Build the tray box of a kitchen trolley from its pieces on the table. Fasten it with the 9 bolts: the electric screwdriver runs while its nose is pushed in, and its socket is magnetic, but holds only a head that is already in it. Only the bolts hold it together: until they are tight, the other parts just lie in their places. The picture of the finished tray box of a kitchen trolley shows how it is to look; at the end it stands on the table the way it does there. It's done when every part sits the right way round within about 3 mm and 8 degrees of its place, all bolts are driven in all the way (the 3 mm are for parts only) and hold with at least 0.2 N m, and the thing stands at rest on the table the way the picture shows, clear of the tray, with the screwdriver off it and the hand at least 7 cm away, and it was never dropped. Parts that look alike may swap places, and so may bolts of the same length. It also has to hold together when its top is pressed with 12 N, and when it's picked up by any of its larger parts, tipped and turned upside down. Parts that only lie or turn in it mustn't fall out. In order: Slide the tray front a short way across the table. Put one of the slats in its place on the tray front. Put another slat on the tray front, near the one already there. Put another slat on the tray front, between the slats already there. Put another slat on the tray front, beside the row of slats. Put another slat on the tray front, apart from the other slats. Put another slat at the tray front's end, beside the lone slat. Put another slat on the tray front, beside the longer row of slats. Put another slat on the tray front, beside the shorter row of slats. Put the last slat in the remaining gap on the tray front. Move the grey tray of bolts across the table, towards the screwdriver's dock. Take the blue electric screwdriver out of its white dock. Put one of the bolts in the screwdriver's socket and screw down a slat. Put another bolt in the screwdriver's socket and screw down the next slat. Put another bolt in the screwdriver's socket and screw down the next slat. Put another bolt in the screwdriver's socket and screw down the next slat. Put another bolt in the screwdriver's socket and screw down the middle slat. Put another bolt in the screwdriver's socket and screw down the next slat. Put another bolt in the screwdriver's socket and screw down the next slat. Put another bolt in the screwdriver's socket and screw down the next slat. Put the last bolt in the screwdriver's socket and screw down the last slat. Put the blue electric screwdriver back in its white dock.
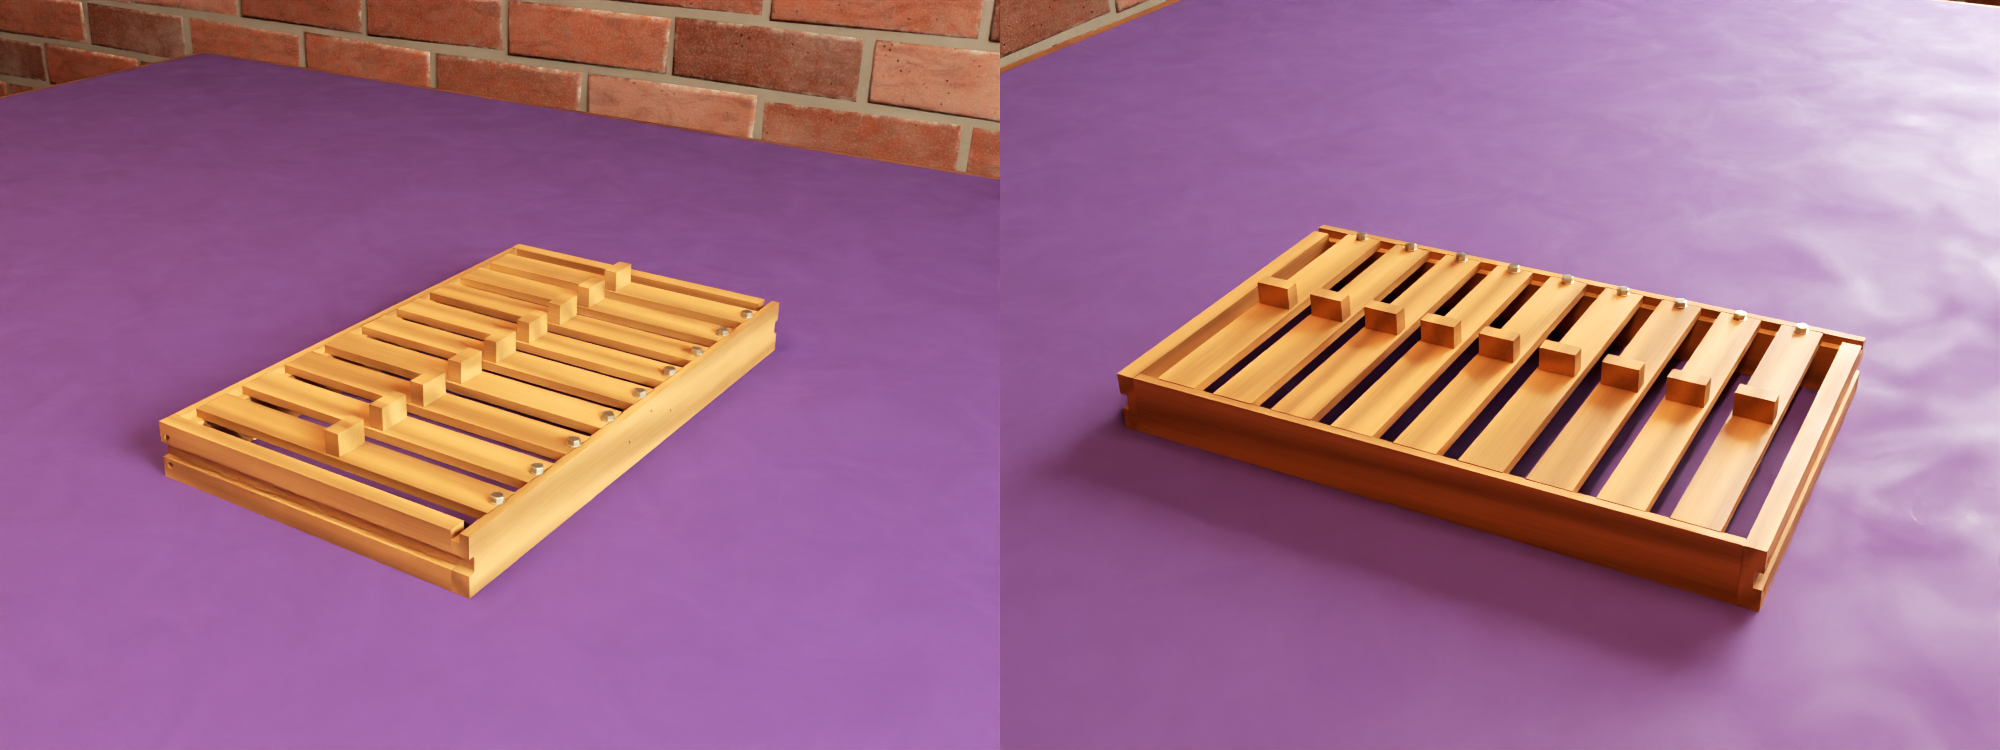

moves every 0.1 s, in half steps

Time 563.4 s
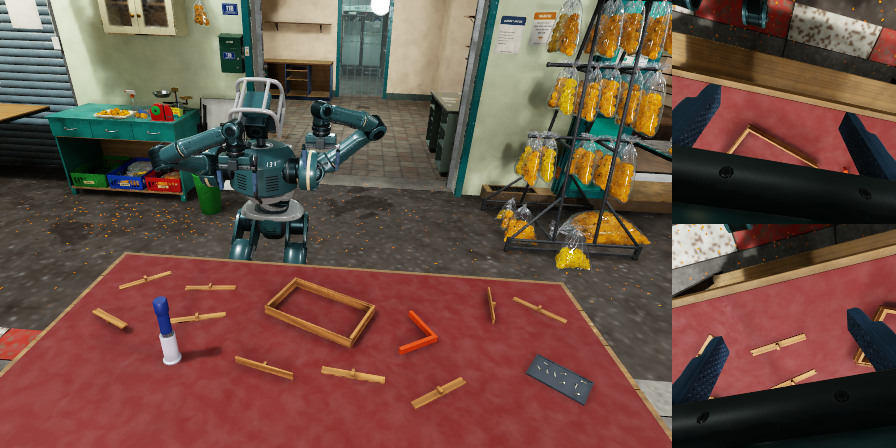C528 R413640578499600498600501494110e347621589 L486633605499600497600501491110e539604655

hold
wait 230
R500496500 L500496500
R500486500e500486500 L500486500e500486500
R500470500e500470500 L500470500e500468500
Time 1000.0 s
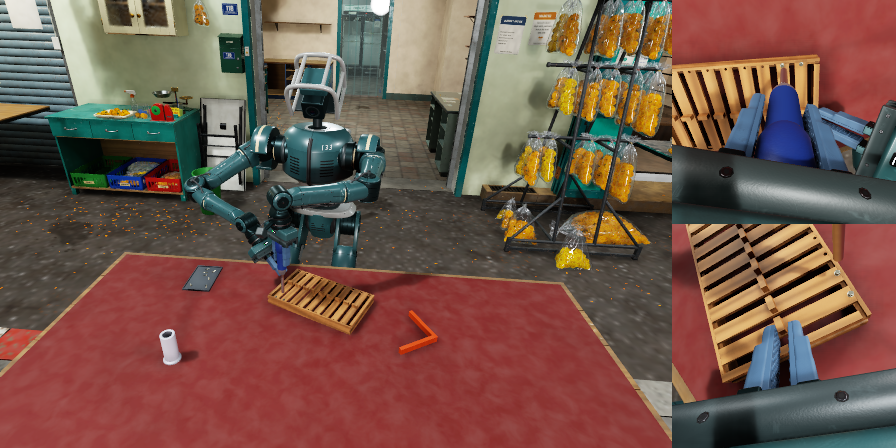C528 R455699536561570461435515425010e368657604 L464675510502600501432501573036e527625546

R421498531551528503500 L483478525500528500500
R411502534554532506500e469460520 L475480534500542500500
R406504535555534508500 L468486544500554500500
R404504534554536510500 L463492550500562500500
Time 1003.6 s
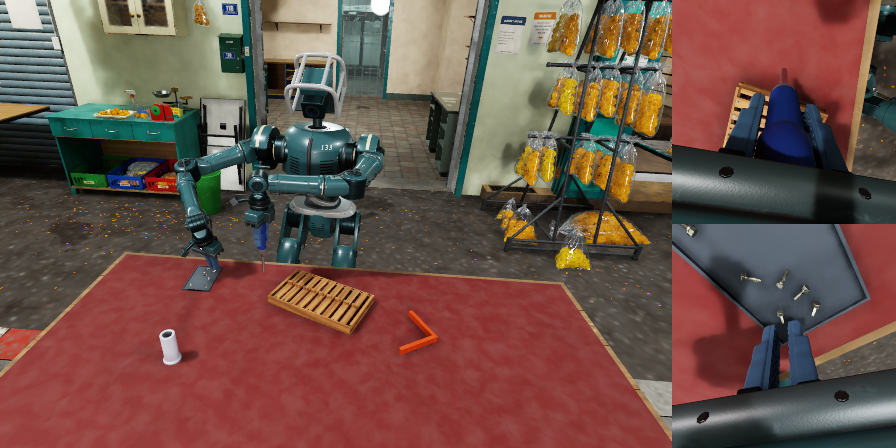C528 R393710555513596523410501544010e358642611 L443674535502600499539500592036e515625549

R499504502
R499508502
R499510502
R502510501
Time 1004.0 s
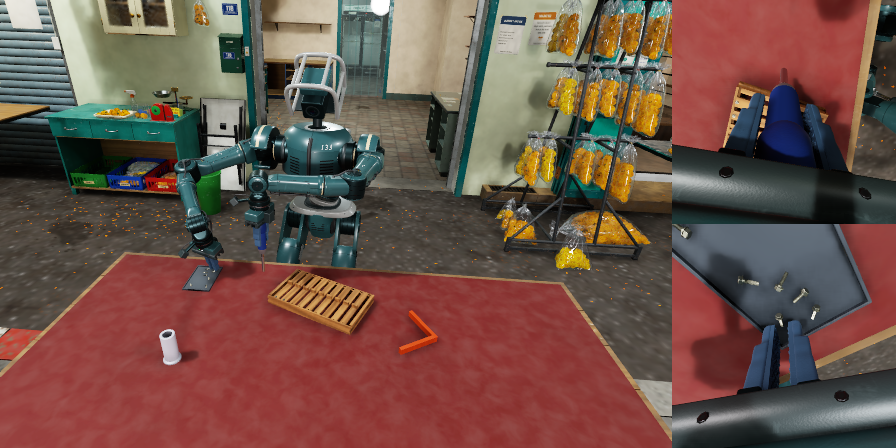C528 R393711555513596523410501544010e358642612 L443674535502600499539500592036e515625549

R502508501
R500506500
R500506500
R500506500
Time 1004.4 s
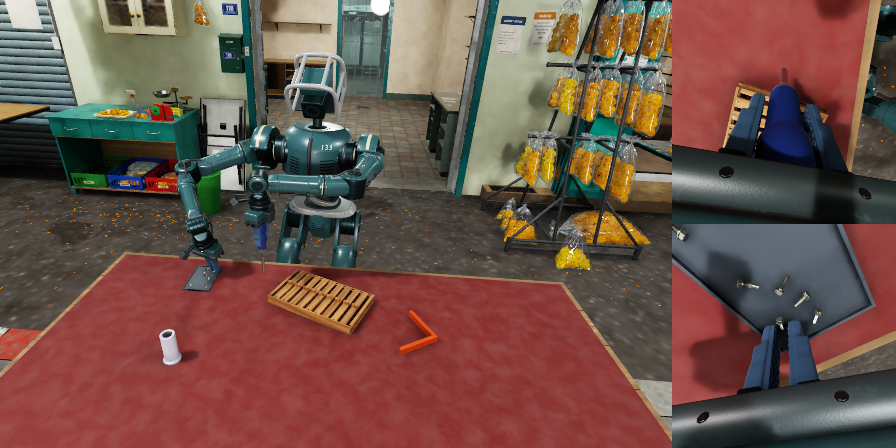C528 R393713555513596523410501544010e358643611 L443674535502600499539500592036e515625549

hold
R502502501
R502504501
hold
R500500500
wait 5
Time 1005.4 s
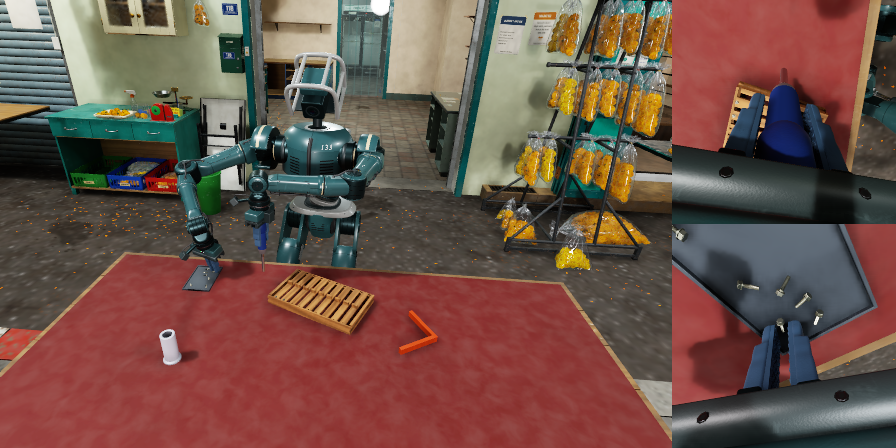C528 R393713555513596523410501544010e358643611 L443674535502600499539500592036e515625549

R500500500500500500490
hold
hold
hold
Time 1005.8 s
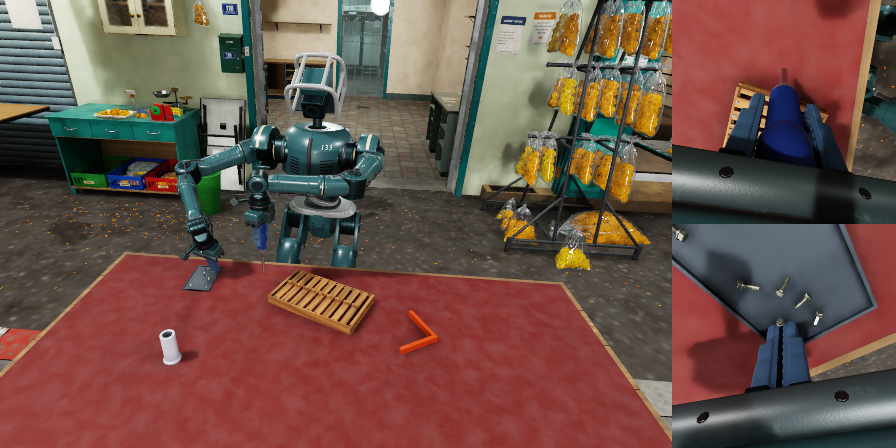C528 R393713555513596523410501544002e358643611 L443674535502600499539500592036e515625549

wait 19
R500496500
R500488500
R501474498498498499500
R505458496496496495500
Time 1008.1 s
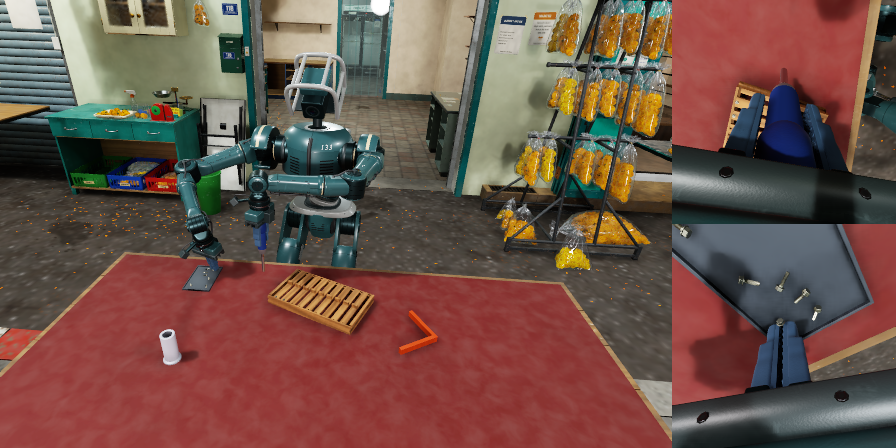C528 R393710555513597523410501544002e358642612 L443674534502600499539500592036e515625549

R514448493493488488500
R523446491488478482500
R532456488481470475500
R543470483474464468500
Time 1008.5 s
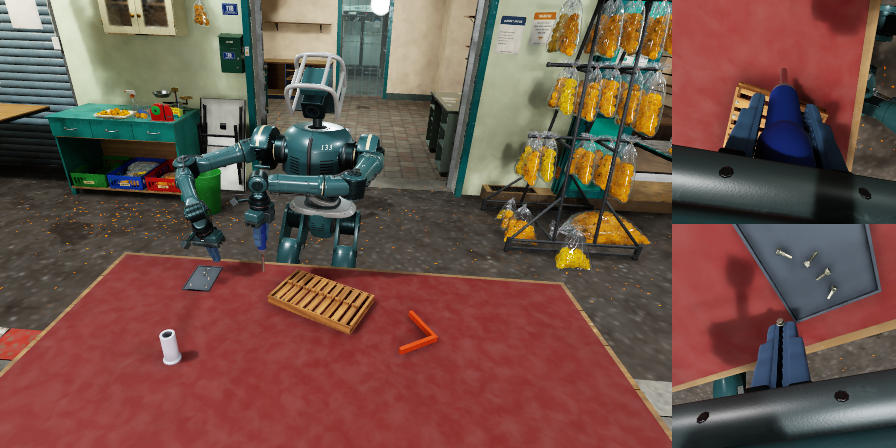C528 R397700554522596517406517529002e356639615 L443674535502600499539500592036e515625549

R548484482468460466500
R550492481462458467500
R550496481461458469500
R548496479458458469500
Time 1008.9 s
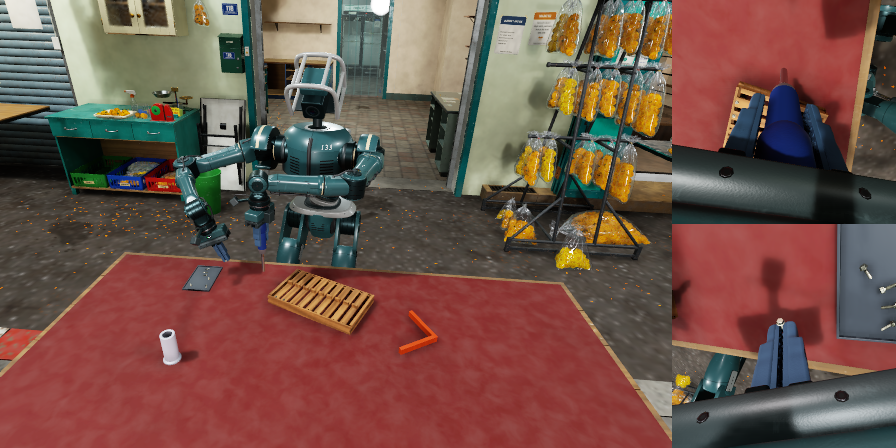C528 R406697551542591502410542492002e355642619 L443674535502600499539500592036e515625549

R549494478454460471500
R549496478452462475500
R550496481450464478500
R548496482447466478500
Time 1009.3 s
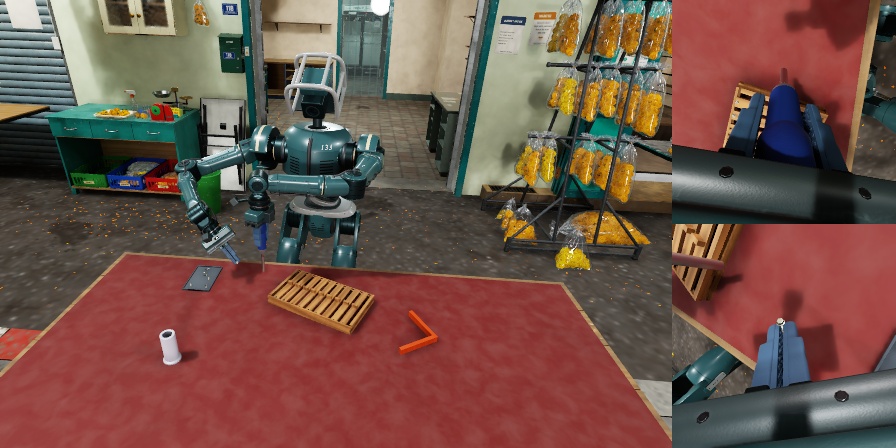C528 R416697548560579487427548452002e355647622 L443674534502600499539500592036e515625549

R548496482445470482500
R550498481444472483500
R548502479442474485500
R547508481441476487500
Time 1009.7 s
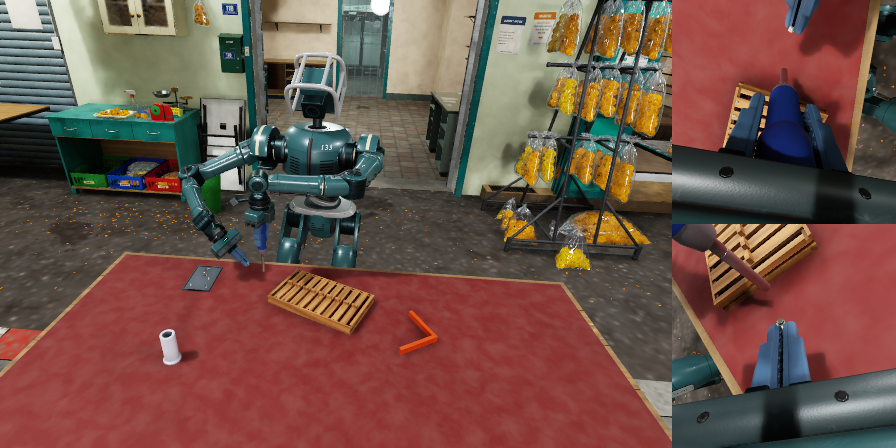C528 R425698544574562472446529421002e356654625 L443674534502600499539500592036e515625549

R543516483445480489500
R539526485454486493500
R535530488467492495500
R532528488478494497500
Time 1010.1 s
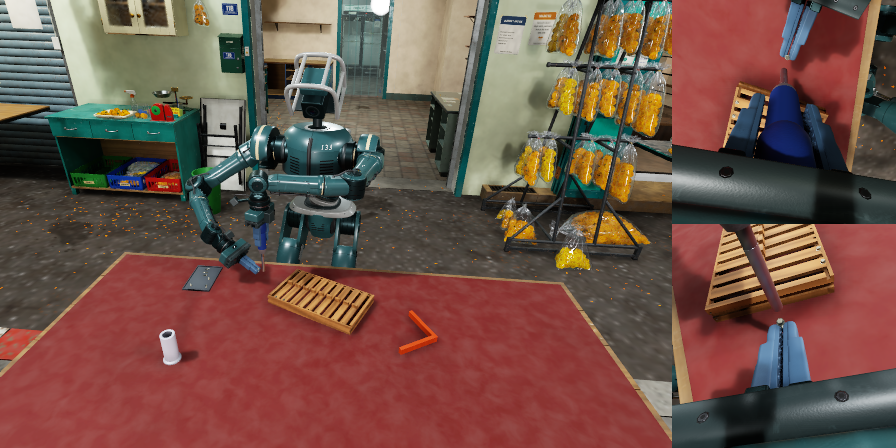C528 R433704542581546463457504410002e362666626 L443674534502600499539500592036e515625549

R524520490
R517510492
hold
R503500499
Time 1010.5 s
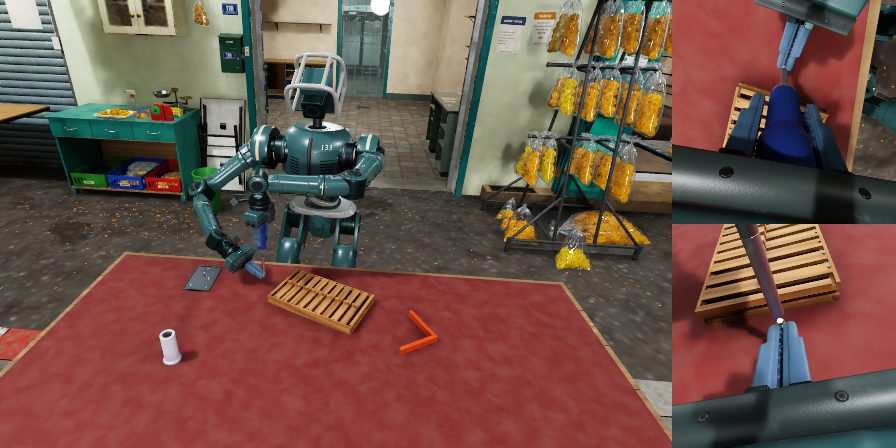C528 R437707540582544462458500409002e365669624 L443674534502600499539500592036e515625549

R500498500498500499500
hold
R500500500500500500500
hold
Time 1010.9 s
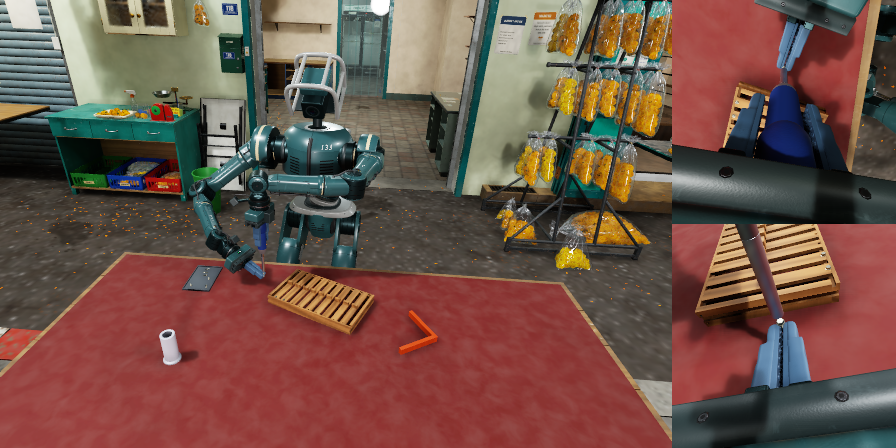C528 R437707540582543462458499409002e365669624 L443674535502600499539500592036e515625549

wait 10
L499500502
L499502502
L499504502
L499504502
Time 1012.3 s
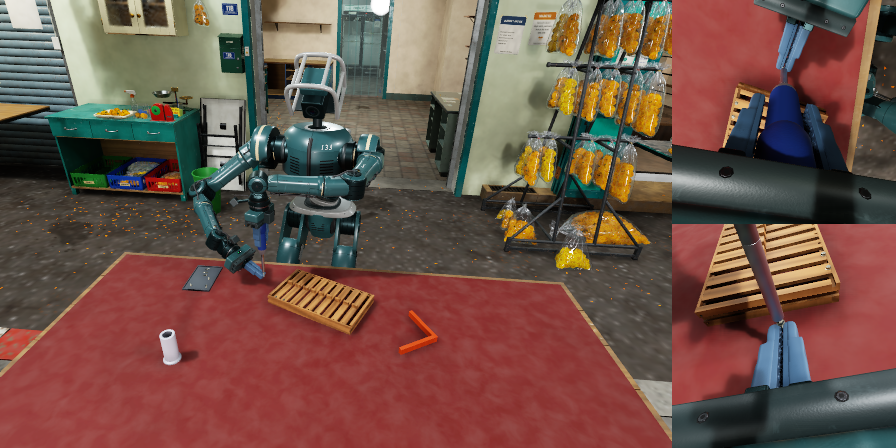C528 R437707540582543462458499409002e365669624 L443675535502600499539500592036e515625549

hold
L500500500
L501500498
L501502498
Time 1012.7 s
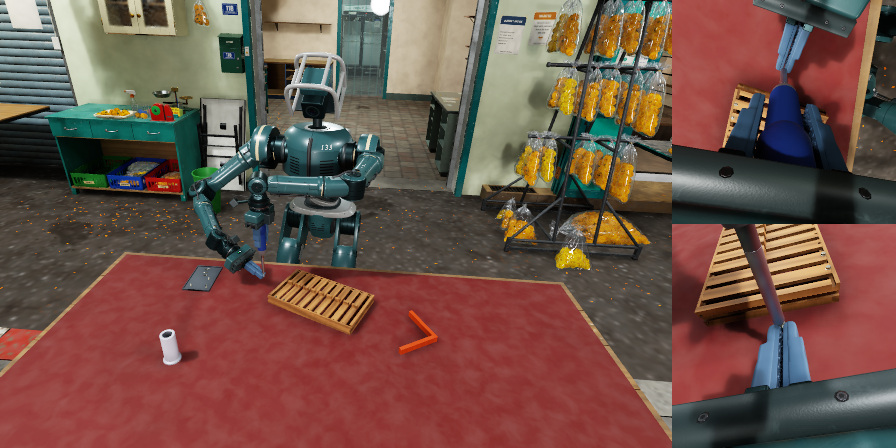C528 R437707540582543462458499409002e365669624 L443676535502600499539500592036e515626549

hold
L502500501
L500500500
L500502500
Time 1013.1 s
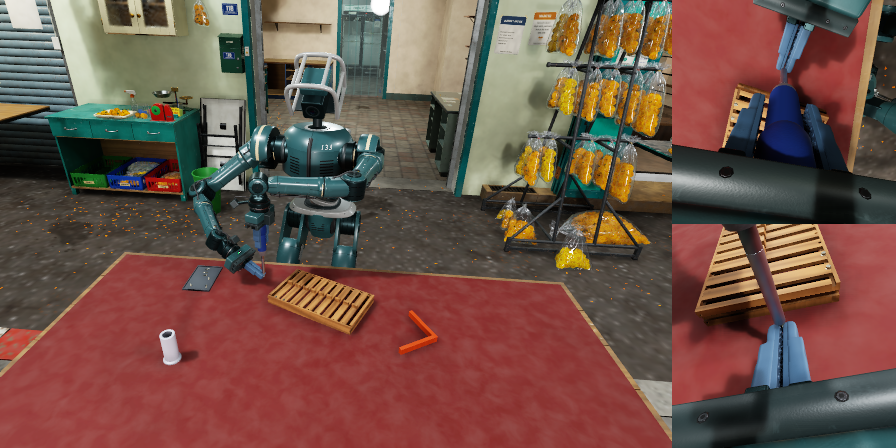C528 R437707540582543462458499409002e365669624 L443676535502600499539500592036e515626549

L499502502
L500498500
R500498500
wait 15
L500500500
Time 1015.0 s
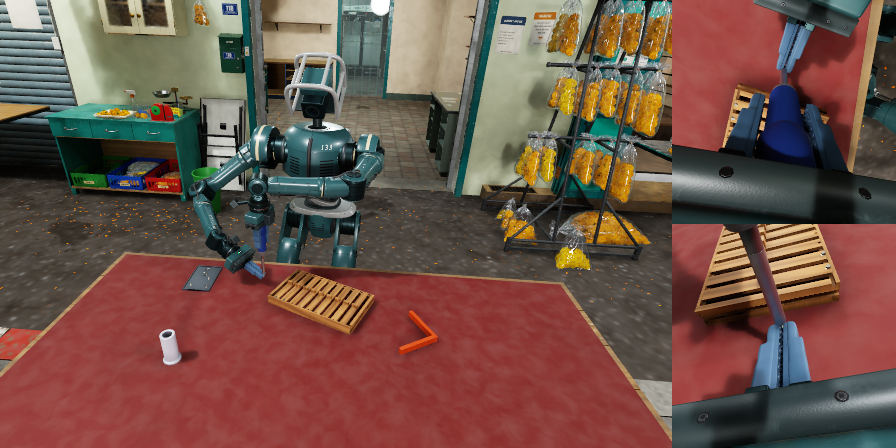C528 R437707540582543462458499409002e365669624 L443676535502600499539500592036e515626549

L499502497
L500502500
L503502507
L498500506
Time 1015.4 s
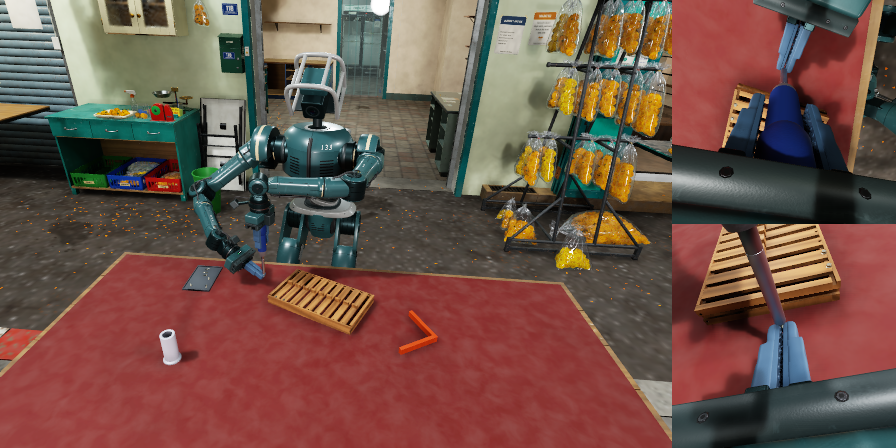C528 R437708540582544462458499409002e365669624 L443676535501600498539501592036e516626549

L494500498
L495500497
L506500499
L508500503
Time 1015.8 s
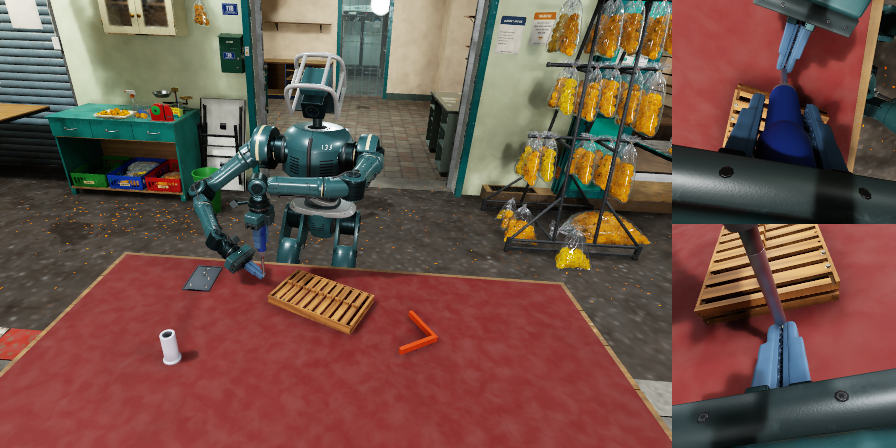C528 R437708540582543462458499409002e365669624 L443676535501600499539500592036e515626549

L498500503
L494502501
L499502497
hold
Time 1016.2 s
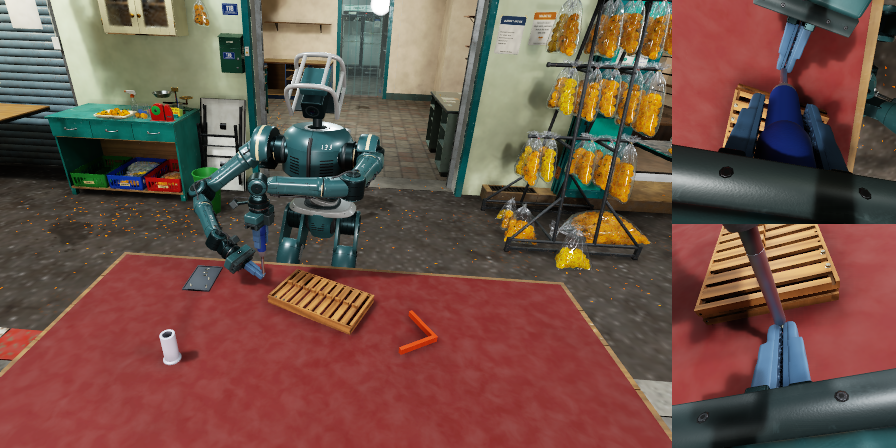C528 R437708540582544462458499409002e365669624 L443676535502600499539500592036e515626549

L503502499
L499502502
hold
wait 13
L503500499
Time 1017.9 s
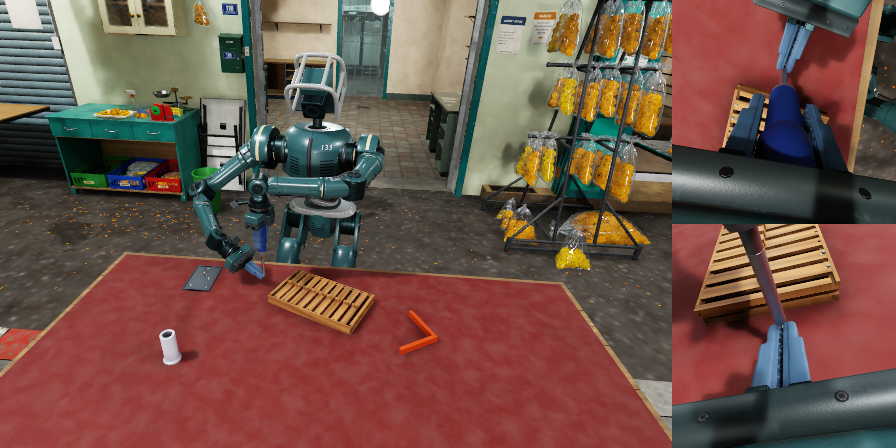C528 R437708540582544462458499409002e365669624 L443676535502600499539500592036e515626549

L507500497
L504500501
L497500508
L495500504
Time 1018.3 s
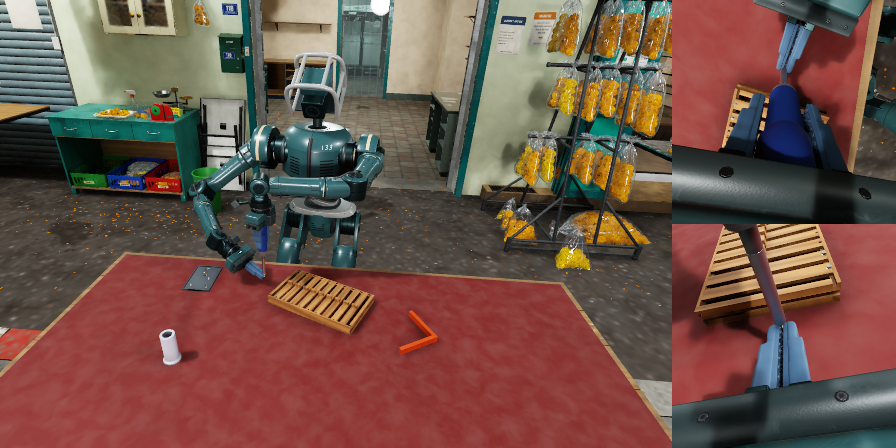C528 R437708540582544462458499409002e365669624 L443676535501600499539501592036e516626549

L499500494
L505500496
L505502506
L500500507
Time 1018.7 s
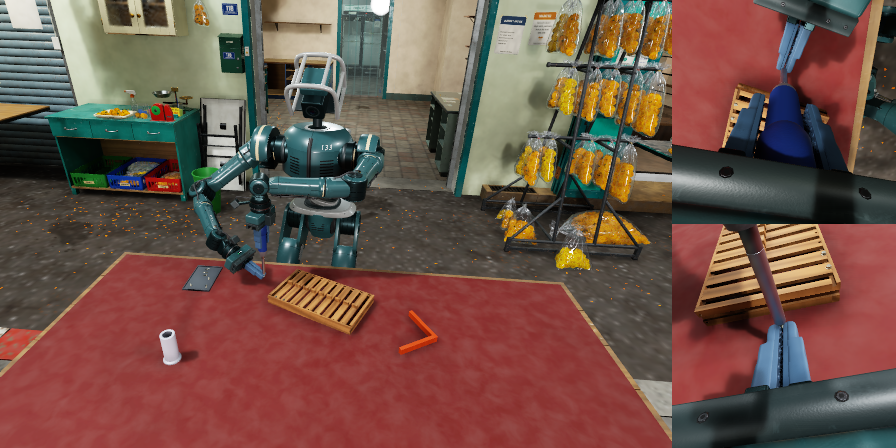C528 R437708540582544462458499409002e365669624 L444676535501600499539501592036e516626548

L493500500
L497500498
L506500499
hold
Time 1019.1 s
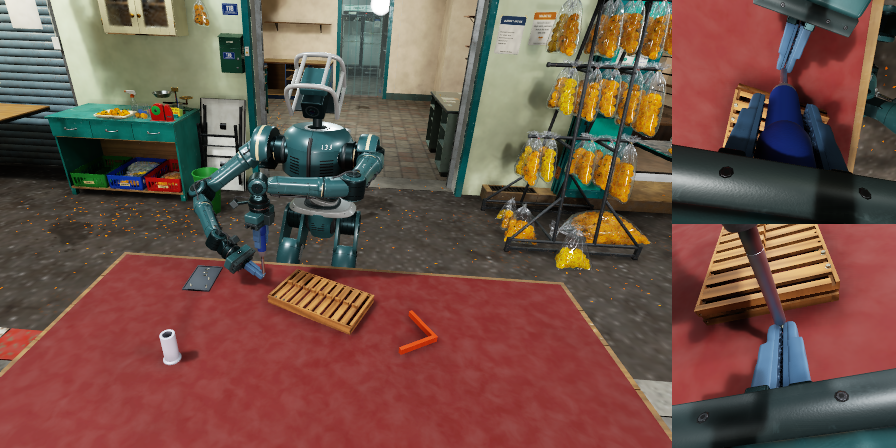C528 R437708540582543462458499409002e365669624 L443676535501600499539501592036e516626549

L502500501
hold
hold
hold
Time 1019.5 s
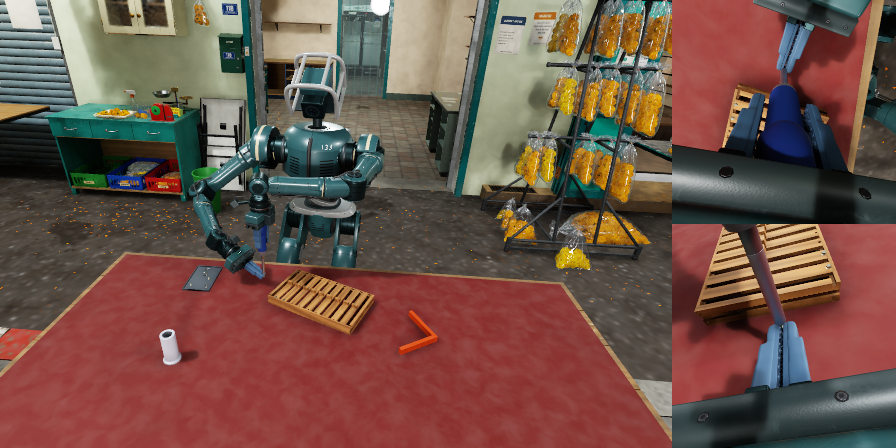C528 R437708540582543462458499409002e365669624 L443676535501600499539501592036e516626549

hold
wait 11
L500500500501488498500
L500500500501472498500
L500500500500462500500
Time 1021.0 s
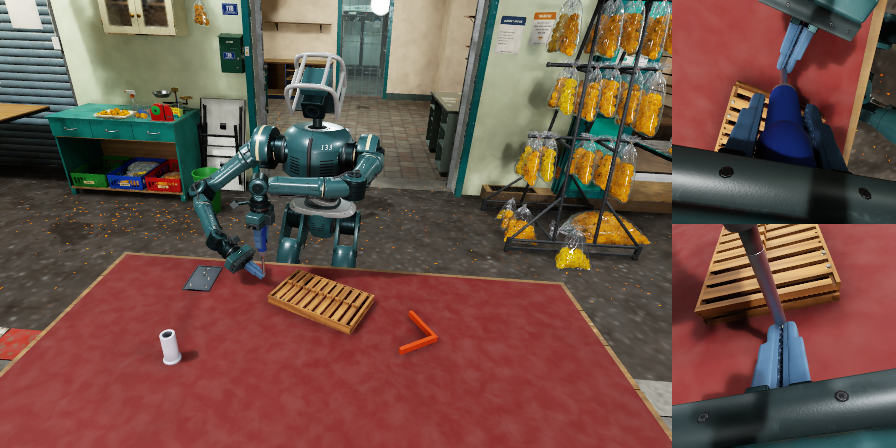C528 R437708540582543462458499409002e365669624 L443676535502600499530500595036e516626549

L500500500500460500500
L500498500500460500500
L499498502500462500500
L499498502500462500500
